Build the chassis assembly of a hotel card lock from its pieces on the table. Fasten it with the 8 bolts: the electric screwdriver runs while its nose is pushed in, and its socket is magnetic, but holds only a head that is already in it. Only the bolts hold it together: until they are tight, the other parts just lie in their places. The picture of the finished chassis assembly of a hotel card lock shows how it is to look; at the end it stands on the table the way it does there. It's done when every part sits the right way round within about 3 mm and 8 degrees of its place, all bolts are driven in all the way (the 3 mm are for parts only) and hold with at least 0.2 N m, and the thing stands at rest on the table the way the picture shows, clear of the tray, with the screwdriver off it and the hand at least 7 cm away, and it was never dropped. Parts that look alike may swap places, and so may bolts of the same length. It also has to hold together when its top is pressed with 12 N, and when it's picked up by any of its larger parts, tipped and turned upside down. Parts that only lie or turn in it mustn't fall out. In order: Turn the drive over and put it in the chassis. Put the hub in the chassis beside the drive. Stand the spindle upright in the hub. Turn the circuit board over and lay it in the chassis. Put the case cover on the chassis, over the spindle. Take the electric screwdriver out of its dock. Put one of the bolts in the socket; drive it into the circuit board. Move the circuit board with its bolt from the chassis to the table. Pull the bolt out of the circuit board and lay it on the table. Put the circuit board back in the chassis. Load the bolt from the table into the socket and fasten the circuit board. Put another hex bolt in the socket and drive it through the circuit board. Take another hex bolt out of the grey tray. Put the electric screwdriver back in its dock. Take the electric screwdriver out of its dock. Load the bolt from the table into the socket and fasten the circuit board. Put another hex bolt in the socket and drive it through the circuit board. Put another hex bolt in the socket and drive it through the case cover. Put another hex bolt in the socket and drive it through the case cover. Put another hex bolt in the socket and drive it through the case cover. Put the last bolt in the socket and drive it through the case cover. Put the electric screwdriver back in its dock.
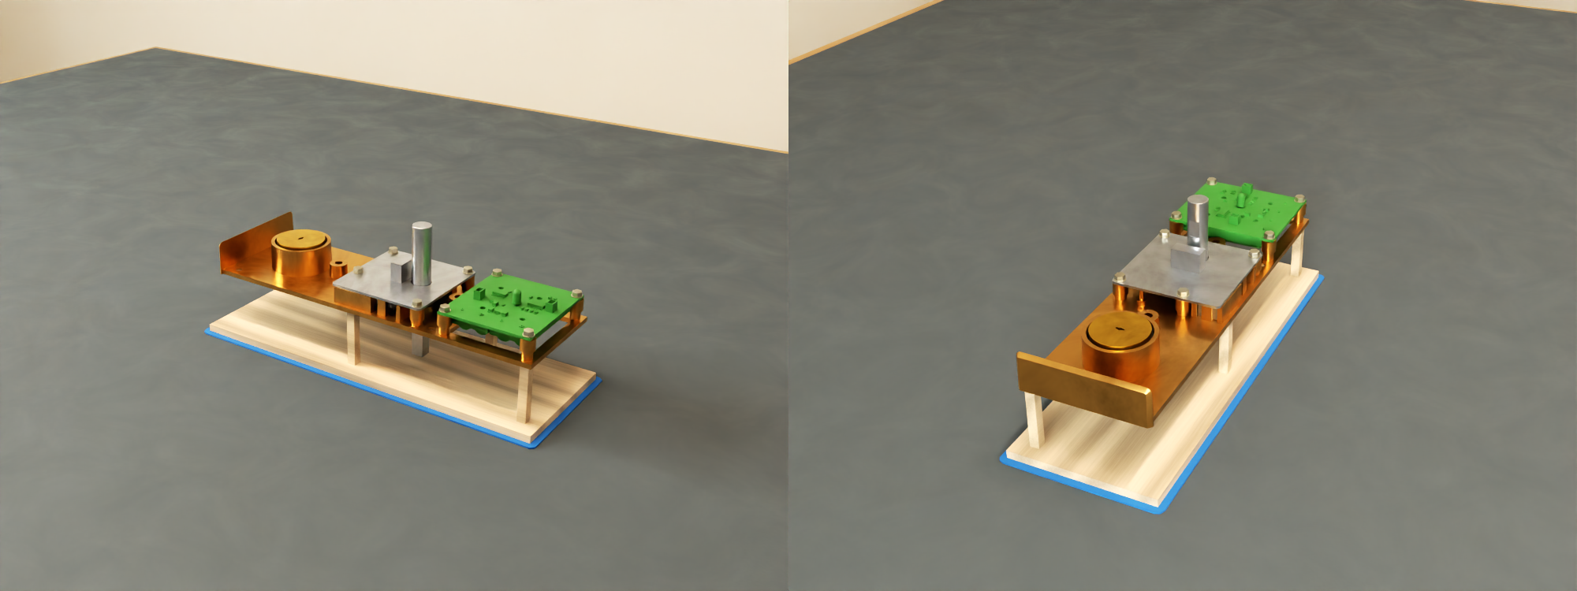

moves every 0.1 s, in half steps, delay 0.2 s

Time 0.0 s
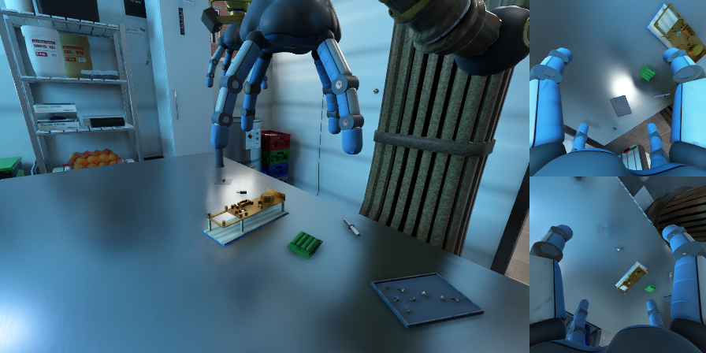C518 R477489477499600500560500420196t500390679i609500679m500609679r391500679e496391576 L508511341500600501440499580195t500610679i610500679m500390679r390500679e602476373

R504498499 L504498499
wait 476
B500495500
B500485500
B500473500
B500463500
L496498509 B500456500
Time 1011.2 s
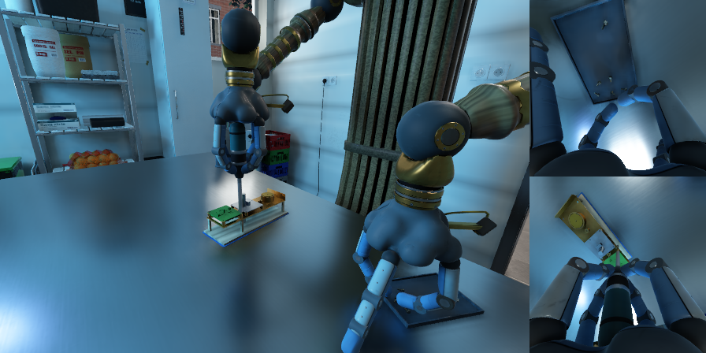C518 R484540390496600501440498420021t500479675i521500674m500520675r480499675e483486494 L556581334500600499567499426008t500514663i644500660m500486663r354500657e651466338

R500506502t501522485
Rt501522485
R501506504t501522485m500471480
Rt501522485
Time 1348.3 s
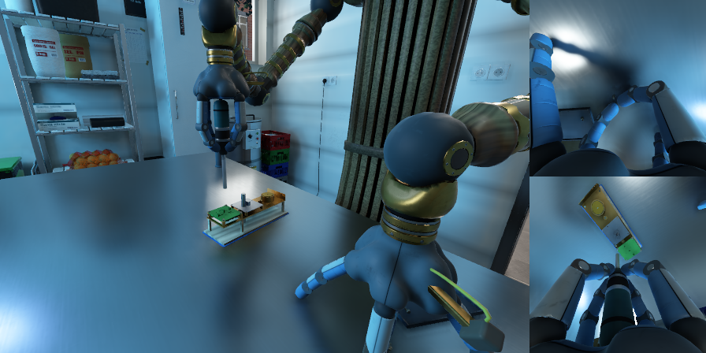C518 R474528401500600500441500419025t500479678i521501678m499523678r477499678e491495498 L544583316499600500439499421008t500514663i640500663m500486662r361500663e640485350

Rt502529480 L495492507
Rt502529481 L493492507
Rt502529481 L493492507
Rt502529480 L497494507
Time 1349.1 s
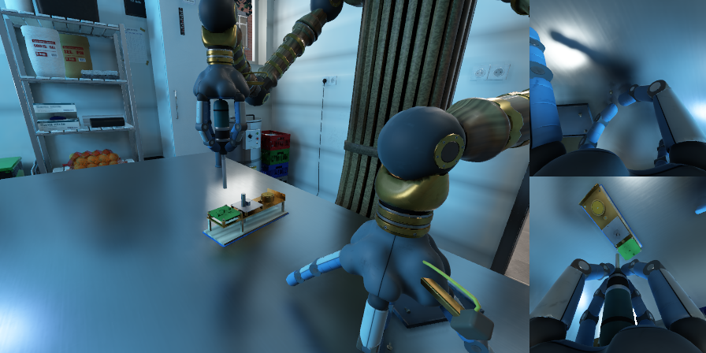C518 R474528401500600500441500419025t500479678i521501678m498523678r477499678e491495498 L543582318499600500439499421010t500515663i645500658m500485663r354500657e639485350

Rt502529480
Rt502529480
Rt502529480
Rt502529481
Rt502529481
Rt502529480
Rt502529480
Rt502529480
Rt502529481
Rt502529481
Rt502529481i461500471
Rt502529480
Rt502529480
Rt502529481
Rt502529481
Rt502529480
Rt502529480
Rt502529480
Rt502529480
Rt502529480
Rt502529480
Rt502529480
Rt502529480
Rt502529480
Rt502529480
Rt502529480
Rt502529480 Lt500502500m500498500
Rt502529480 L504496499
Rt502529480 L509496494
Rt502529480 L516498489
Rt502529480 L518500488
Rt502529480 L513506493
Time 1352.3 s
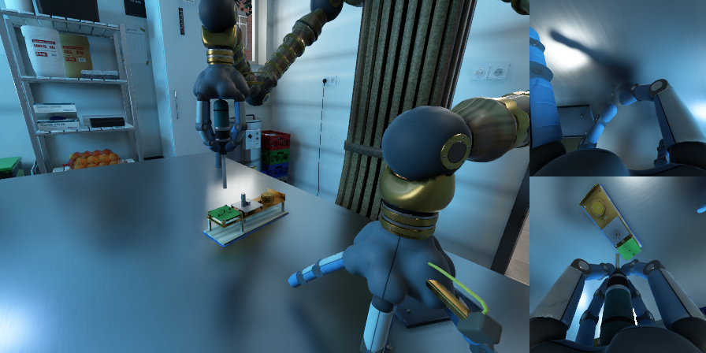C518 R474528401500600500441500419025t500479678i521501678m499523678r477499678e491495498 L545582316499600500439499421013t500517663i645500658m500484663r354500657e640485350

Rt502529480 L508510498
Rt502529480 L502510502
Rt502529480 L500506502
Rt502529480
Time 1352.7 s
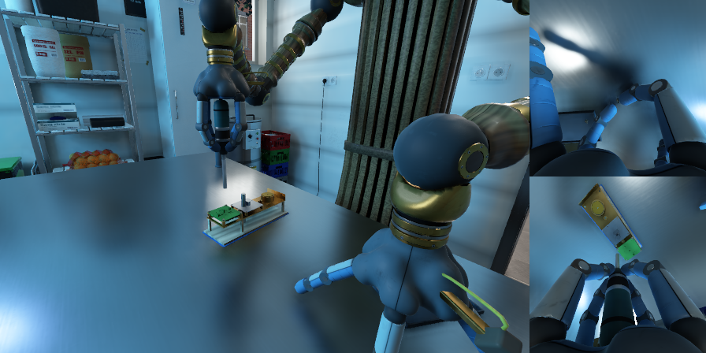C518 R474528401500600500441500419025t500479678i521501678m498523678r477499678e491495498 L546584315499600500439499421014t500517663i645500658m500484663r354500657e641485350

Rt502529480
Rt502529480
Rt502529480 L500498502
Rt502529480
Rt502529480
Rt502529480
Rt502529480
Rt502529480
Rt502529480
Rt502529480
Rt502529480
Rt502529480r538501472
Rt502529480
Rt502529480
Rt502529480
Rt502529480i461500470
Rt502529480
Rt502529480
Rt502529480
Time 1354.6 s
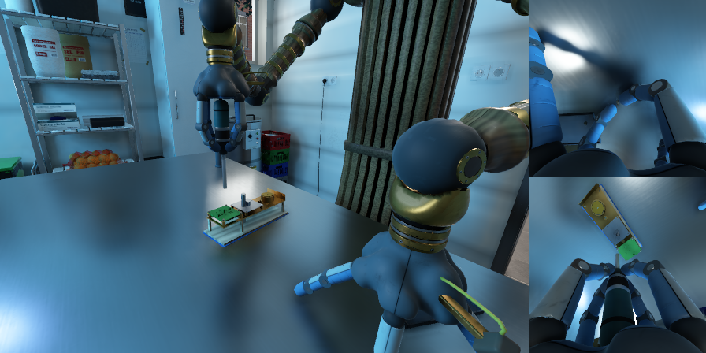C518 R474528401500600500441500419025t500479678i521501678m498523678r477499678e491495498 L546585315499600500439499421014t500517663i645500658m500484663r354500657e641486350

Rt502529480
Rt502529480 Lt500495500m500504500
Rt502529480 Lm500505500
Rt502529480 Lt500495500m500505500
Rt502529480 Lt500495500m500505500
Rt502529480 Lt500495500m500505500
Rt502529480 Lt500495500m500505500
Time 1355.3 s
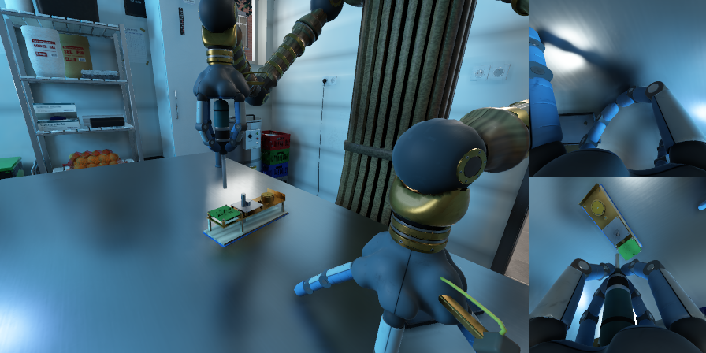C518 R474528401500600500441500419025t500479678i521501678m498523678r477499678e491495498 L546585315499600500439499421002t500510663i645500658m500489663r354500657e641486350

Rt502529480 Lt500499498i499500500m500503497r502500502
Rt502529480 Li497500502r506500505
Rt502529480 Li497500503r507500506
Rt502529480 Li499500501m500502498r507500505
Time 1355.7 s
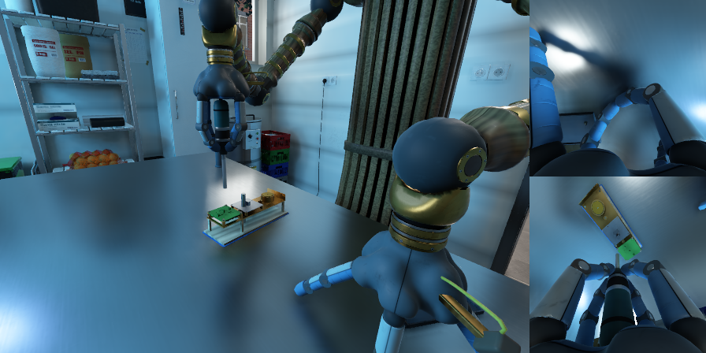C518 R474528401500600500441500419025t500479678i521501678m498523678r477499678e491495498 L546585315499600500439499421000t500509663i641500662m500490663r356500659e641486350

Rt502529480 Lr506500505
Rt502529480 Li501500499r505500503
Rt502529480 Lr503500502
Rt502529480
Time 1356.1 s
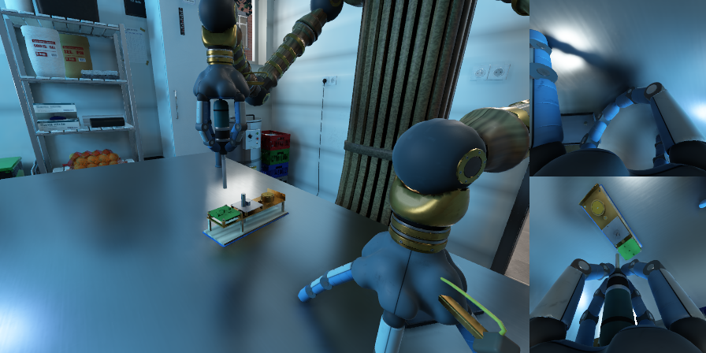C518 R474528401500600500441500419025t500479678i521501678m498523678r477499678e491495498 L546585315499600500439499421000t500509663i640500663m500490663r364500665e641486350

Rt502529480 Li501500499r501500501
Rt502529480
Rt502529480
Rt502529480
Rt502529480
Rt502529480
Rt502529480
R502496502498502500500t502529480 L501494504
R506496501495504497500t502529480e493494505 L500486502
R510498500490506492500t502529480e489496514 L500474502r501500501
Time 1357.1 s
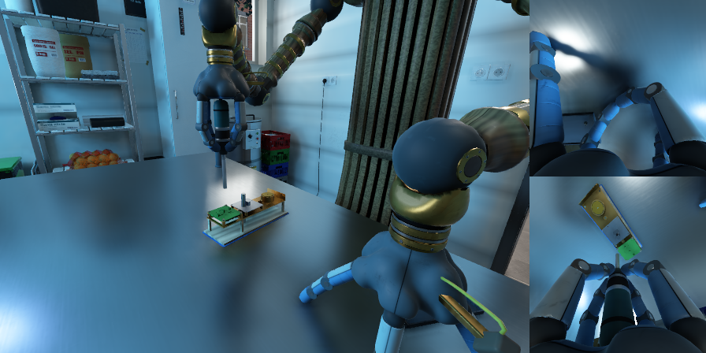C518 R474528401500600500441500420025t500479678i521501678m498523678r477499678e491496498 L546585315499600500439499421000t500509663i637500665m500490663r365500666e641485350

R514498499486512489500t502529480e490502522 L502460502
R520500498482516483500t502529480e496506529 L501450506504494499500
R524500495480518480500t502529480 L499442506507488503500
R525502493477520478500t502529480e526530528 L498442511511482504500
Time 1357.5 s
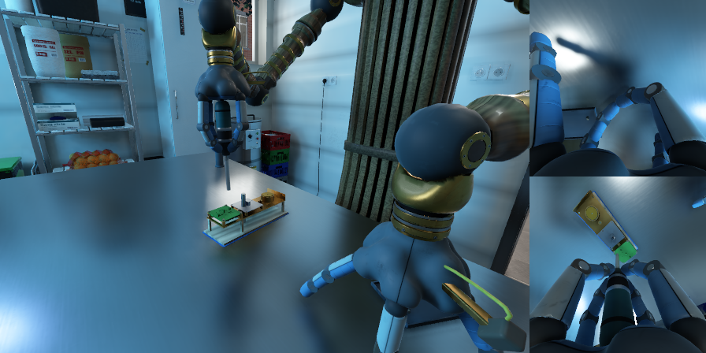C518 R477528400506599492435498424025t500479678i520501678m498523678r477499678e490496503 L547578315499600500440499420000t500509663i636500666m500490663r366500667e643483349

R527504495477522476500t502529480 L500446512513476506500
R527502495479520476500t502529480 L499448515515470505500
R526502495479520476500t502529480 L499448516518468507500
R525504493479520474500t502529480 L499452515518468507500
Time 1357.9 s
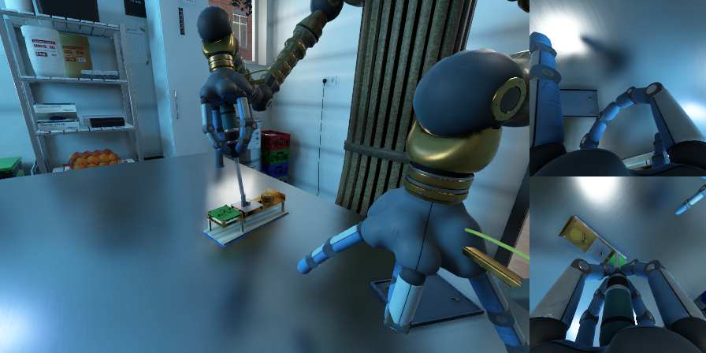C518 R483530397520594474423499436025t500479678i520501678m498523678r477499678e498504509 L546566317495600507453504412000t500509663i636500666m500490663r366500667e646483349

R527504493481518473500t502529480r538502472 L499456515518468507500
R527502493482518473500t502529480 L499462516519468504500
R525502493482518471500t502529480 L499472515521468504500e499506504
R525504493482518471500t502529480 L497482515521470502500
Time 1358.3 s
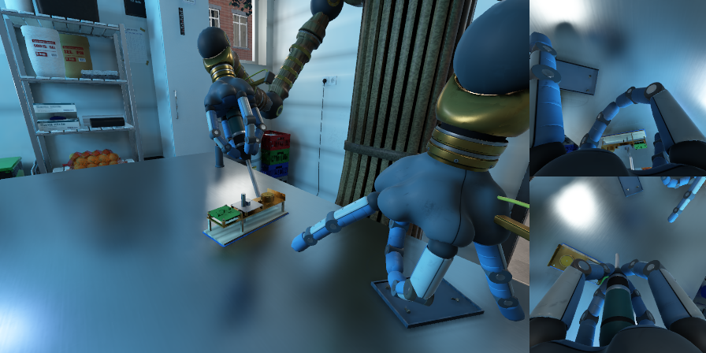C518 R489531394533584457415506447024t500479678i520501678m498523678r477499678e509511514 L545556320486597518476514404000t500509663i636500666m500490663r366500667e649486352

R527504495482516471500t502529480 L497488515521470502500
R527504493484514469500t502529480 L499494516523470502500
R527504493484514469500t502528480 L501496516522470500500
R527506493486512468500t502528480 L499498516522470500500
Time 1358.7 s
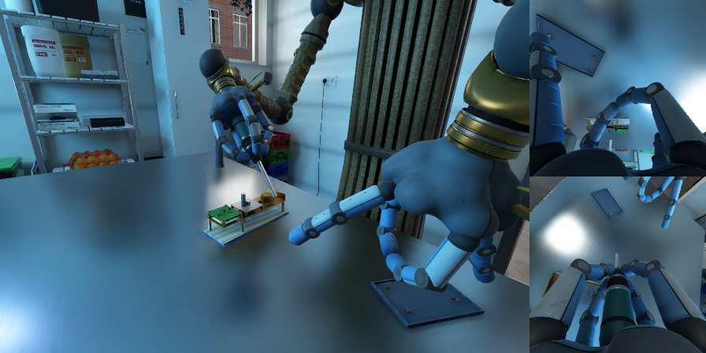C518 R495532391544568442412520457024t500479678i520501678m498523678r477499678e519517517 L545553324479593529499530405000t500509663i636500666m500490663r366500667e650489355

R527506493485512466500t502528480 L499496515522472500500
R527504493485512466500t502528481 L497496515522472498500
R529506492485510466500t502528481 L497498515524472497500
R529506492487508466500t502528481 L499498516526474497500
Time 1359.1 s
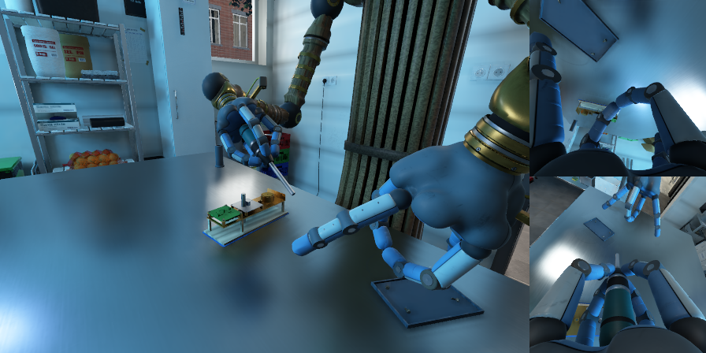C518 R501533389553548430415538462024t500479678i520501678m498523678r477499678e529520519 L544552327472587539520546413000t500509663i636500666m500490663r366500667e649493359

R527506493487508466500t502528481 L499498516526474495500
R527506493487506466500t502528481m501461472 L497498515526474495500e493506505
R529506492487504466500t502528481 L497500517526474495500
R525504493488504468500t502528481 L499496516527474493500
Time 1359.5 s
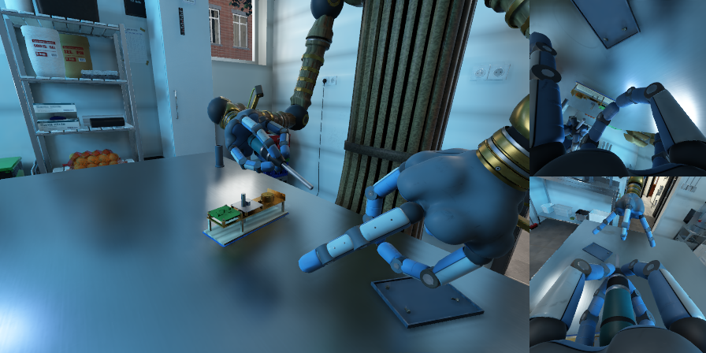C518 R508534386558526423426555462024t500479678i520501678m498523678r477499678e535522520 L543552330465580549538560430000t500509663i636500666m500490663r366500667e648496361

R523504493490504471500t502528481 L499496516527476493500
R520504496493502477500t502528481i461499470 L499494516527478493500
R514502497495502485500t502528481 L499492516529478492500m500501499
R506498501497502493500t502528481 L499490515529480490500
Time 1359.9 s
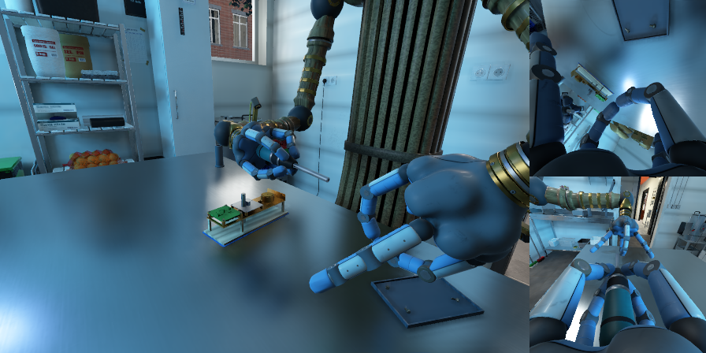C518 R513535383560506420439568459024t500479678i520501678m498523678r477499678e538523520 L542551333459571557554570452000t500509663i636500666m500490663r366500667e647498364

Rt502528481 L497490517529480490500
Rt502528481 L497488517531480490500m500502499
Rt502528481 L500488518531482490500
R502498502t502528481 L499488516531482490500
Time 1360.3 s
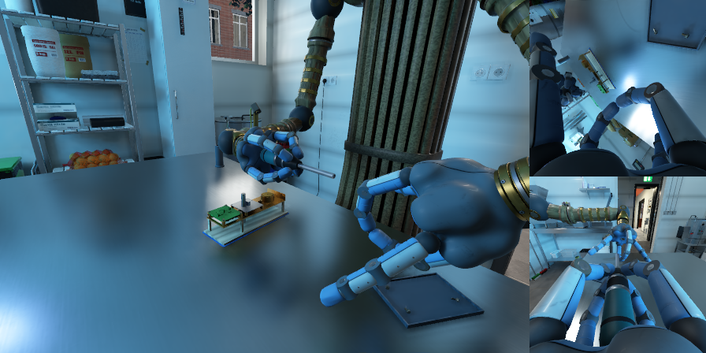C518 R515535383559501420443570458024t500479678i520501678m498523678r477499678e539523520 L541549337454560565565573478000t500509663i636500666m500490663r366500667e646500367

Rt502528481 L497488517531482490500e494502503
Rt502528481 L497486517530484488500
Rt502528481 L499484516532486488500
Rt502528481 L498484519532488488500
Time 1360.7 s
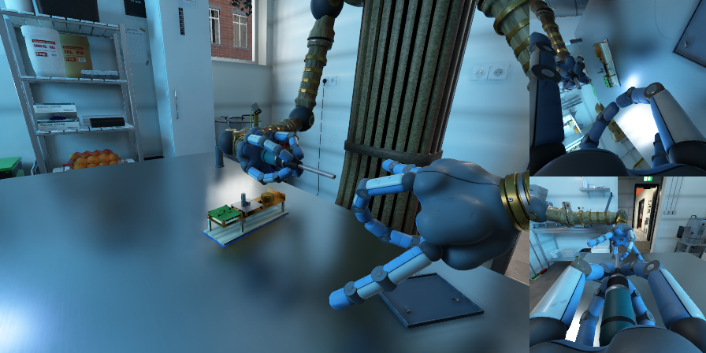C518 R515535383560501420443570458024t500479678i520501678m498523678r477499678e539523520 L541546340449548571572569505000t500509663i636500666m500490663r366500667e645502368

Rt502528481 L497484517532488488500
Rt502528481 L497484517532488486500
Rt502528481 L499486516532490486500
Rt502528481 L499484516532490488500
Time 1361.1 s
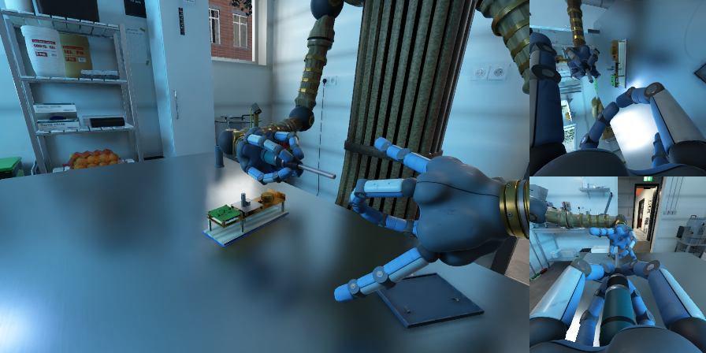C518 R515535383560501420443570458024t500479678i520501678m498523678r477499678e539523520 L540543343446536576577557528000t500509663i636500666m500490663r366500667e643503370

Rt502528481 L497484517534490487500
Rt502528481 L497484517534494485500e494500499
Rt502528481 L498484519534496485500
Rt502528481 L499484516534496485500
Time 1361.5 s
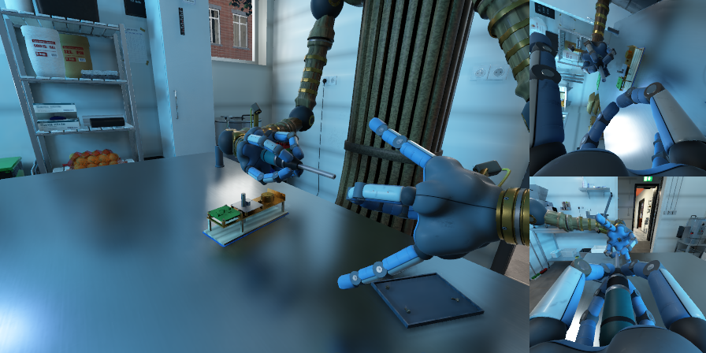C518 R515535383560501420443570458024t500479678i520501678m498523678r477499678e539523520 L539539346443522579580538547000t500509663i636500666m500490663r366500667e642505372

Rt502528481 L498486519534496485500
Rt502528481 L497486517530496486500
Rt502528481 L499486516528496488500
Rt502528481 L500488512523498491500
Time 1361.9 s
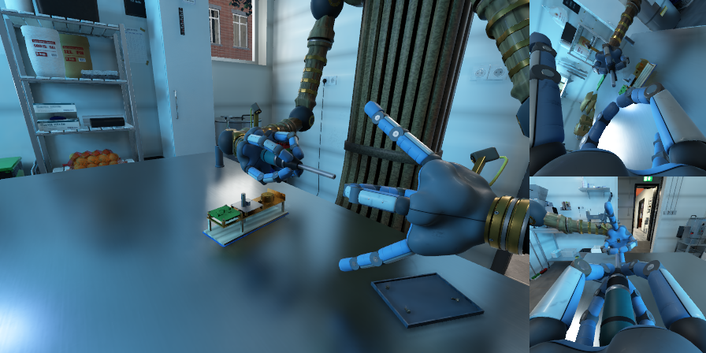C518 R515535383560501420443570458024t500479678i520501678m498523678r477499678e539523520 L539536349443508581581515556000t500509663i636500666m500490663r366500667e641507374

Rt502528481 L500492510515498493500
Rt502528481 L499494506507498497500
Rt502528481
Rt502528481 L501498504
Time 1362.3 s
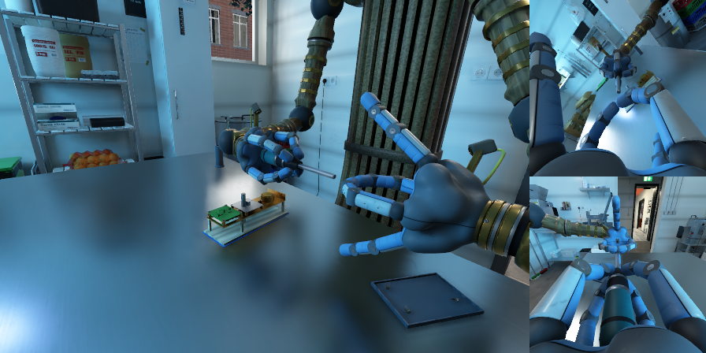C518 R515535383560501420443570458024t500479678i520501678m498523678r477499678e539523520 L538534351441500581581501559000t500509663i636500666m500490663r366500667e641508376

Rt502528481
Rt502528481
Rt502528481
Rt502528481
Rt502528481
Rt502528481
Rt502528481
Rt502528481
Rt502528481
Rt502528481
Rt502528481
Rt502528481
Rt502528481
Rt502528481
Rt502528481
Rt502528481m502461471
Rt502528481
Rt502528481
Rt502528481
Rt502528481
Rt502528481
Rt502528481
Rt502528481
Rt502528481
Rt502528481
Rt502528481
Rt502528481
Rt502528481
Rt502528481
Rt502528481
Rt502528481
Rt502528481
Rt502528481
Rt502528481
Rt502528481
Rt502528481
Rt502528481 Lm500503498
Rt502528482
Rt502528482
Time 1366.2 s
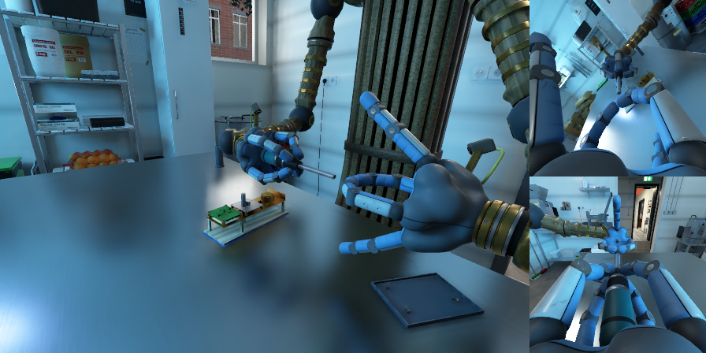C518 R515535383560501420443570458024t500479678i520501678m498523678r477499678e539523520 L538534351441500581581501559000t500509663i636500666m500490663r366500667e640508377

Rt502528481
Rt502528481
Rt502528481
Rt502528481
Rt502528481
Rt502528481
Rt502528481
Rt502528481
Rt502528481
Rt502528481
Rt502528481
Rt502528481
Rt502528482
Rt502528482
Rt502528481
Rt502528481 L499498506t500497498i504500497m500504497r499500499
Rt502528481 L491500516t500494496i502500498m500510493r502500501e498498498
Rt502528482 L484502523t500490492i499500500m500515488r505500503
Rt502528482 L481504528t500490492i496500503m500516487r508500505
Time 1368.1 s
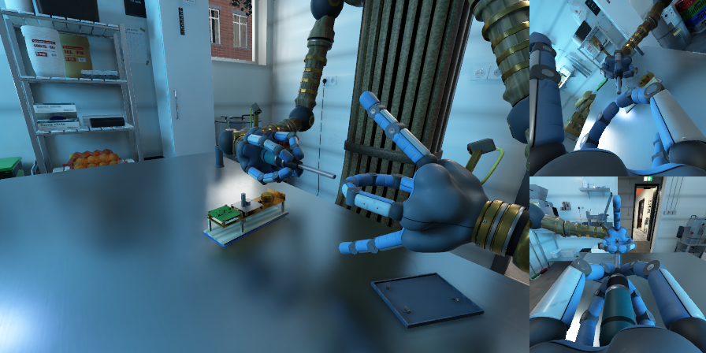C518 R515535383560501420443570458024t500479678i520501678m498523678r477499678e539523520 L538534351441500581581501559000t500509663i637500665m500490662r366500667e641508377

Rt502528481 L481504528i492500505r508500505
Rt502528481 L486500523i492500505r508500505
Rt502528481 L491498516i492500505r508500504
Rt502528482 L492498514i492500505r507500503
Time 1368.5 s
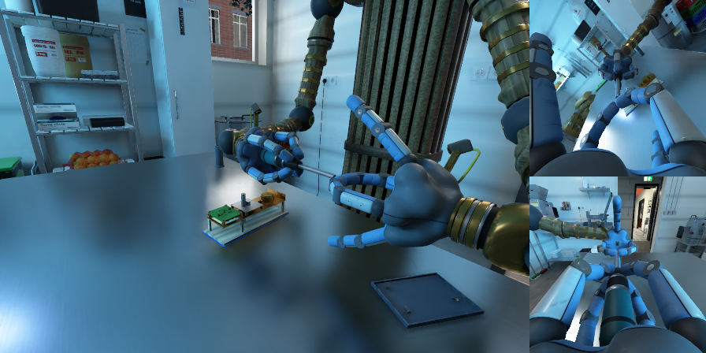C518 R515535383560501420443570458024t500479678i520501678m498523678r477499678e539523520 L534535357441500581581501559000t500509663i631500669m500490662r374500672e639510380

Rt502528482 L492498514i492500504r505500502
Rt502528481 L491498516r504500502
Rt502528481 L491498518i496500502
Rt502528481 L491498518i495500502
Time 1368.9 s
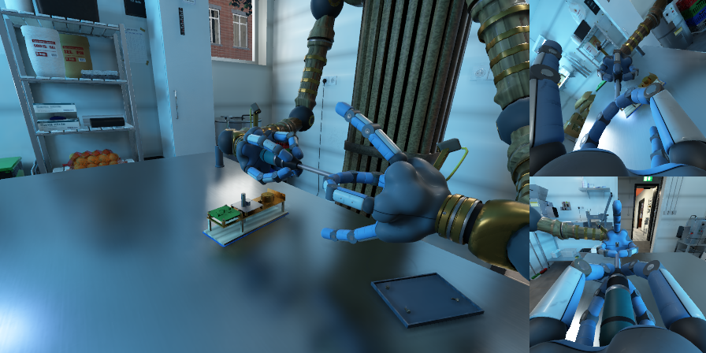C518 R514535383559501420443570458024t500479678i520501678m498523678r477499678e539523520 L532535359441500581581501559000t500509662i621500675m500490662r382500676e639511381

Rt502528482 L493498516
Rt502528482 L496498511
Rt502528481 L499498506
Rt502528481 L504496499t500494496m503511492
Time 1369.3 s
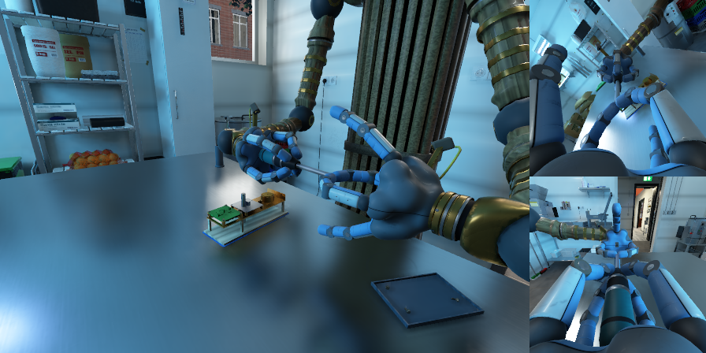C518 R514535384559501420442570458024t500479678i521501678m499523678r477499678e539523520 L531535360441500581581501559000t500507660i616500677m498492660r384500677e639511382

Rt503528482 L507496495t500494496m504510492
Rt503528482
Rt503528482 Lt500493495m504511491
R501498504t503528481m501461471 L500496502
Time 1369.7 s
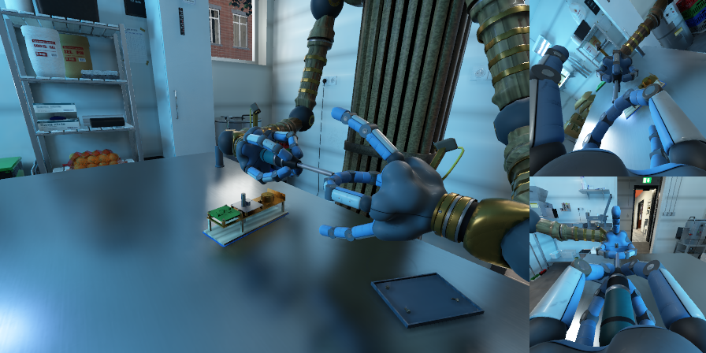C518 R515535383559500419443570458024t500479678i521501678m499523678r477499678e539523520 L532535359441500581581500559000t500505659i615500677m496496659r384500677e639511382

Rt503528481
Rt503528481
Rt503528482
Rt503528482i460500470r538501473
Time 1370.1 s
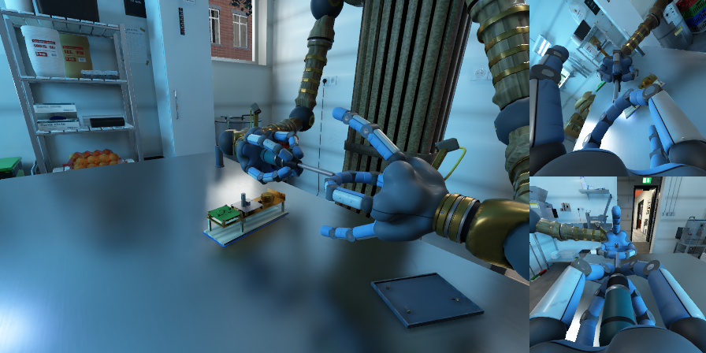C518 R515535383559500419443570458024t500479678i521501678m499523678r477499678e539523520 L532535359441500581581501559000t500505660i615500677m496495660r384500677e639511382

Rt503528481m500461471 Lm504512490
Rt503528481
Rt503528481 Lm503512490
R501498504502498502500t503528481 Lt500496496i507500497m503507493r494500497
Rt503528481 Lt500504500i517500491m503497499r483500491
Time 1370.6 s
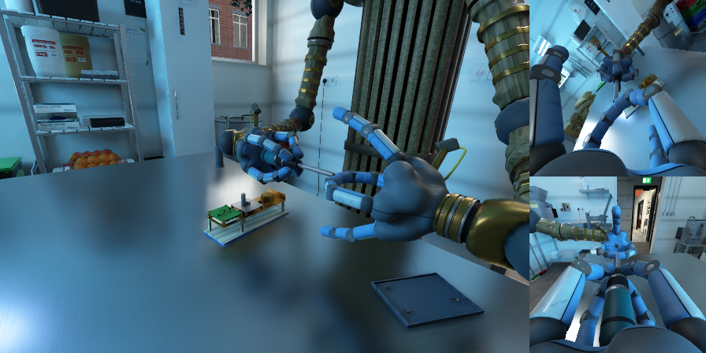C518 R515535383559500419443570458024t500479678i521501678m499523678r477499678e539523520 L532535359441500581581501559000t500505660i615500677m496496660r384500677e639511382

Rt503528481 Lt500511502i526500484m503489502r478500487
Rt503528481 Lt500511503i520500486m503487503r480500487
R500498502t503528481 Lt500509503i515500489m503489504r486500489
Rt503528481 Lm502495502r491500493
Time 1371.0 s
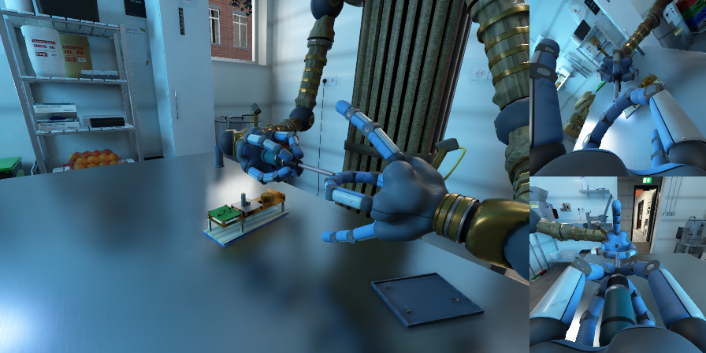C518 R515535383559500420443571458024t500479678i520501678m498523678r477499678e539523520 L532535359441500581581501559002t500512661i636500666m498490660r366500667e639511381

Rt503528481 Lt500501501m501499501
Rt503528481 Lt500499500
Rt503528481 L502498500
Rt503528481 L506498497
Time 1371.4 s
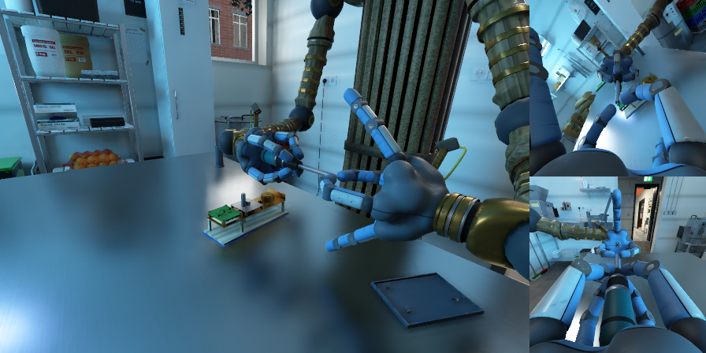C518 R515535383560501420443571458024t500479678i520501678m498523678r477499678e539523520 L532535359441500581581501559015t500518663i646500658m500483663r355500659e639511381

Rt503528481 L511498492
Rt503528481 L514498487e504488479
Rt503528481 L515498483
Rt503528481 L515498483
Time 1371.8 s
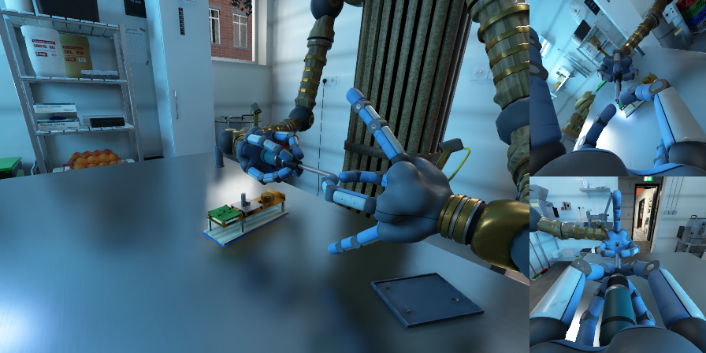C518 R515535383560501420443570458024t500479678i520501678m498523678r477499678e539523520 L534535357441500581581501559014t500517663i646500658m500483663r354500658e640510379

Rt503528481 L512498489
Rt503528481 L507498495
Rt503528481 L504498497
Rt503528481
